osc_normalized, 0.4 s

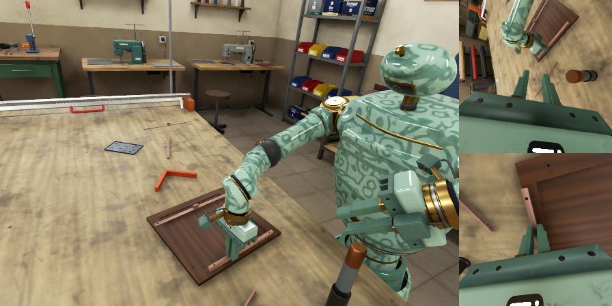R 617 -30 40, 0 0 -100, 22 -97 0, 8. L 525 188 299, 37 -67 -64, -50 43 -75, 26. Base. Camera 898 413 598, -43 -78 -45, -89 45 8

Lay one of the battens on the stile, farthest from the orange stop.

[-0.002, 0.001, -0.016, 0.000, 0.000, 0.014, 1.00, 0.000, 0.000, 0.000, 0.000, 0.000, 0.000, 0.52, 0.000, 0.000, 0.000]
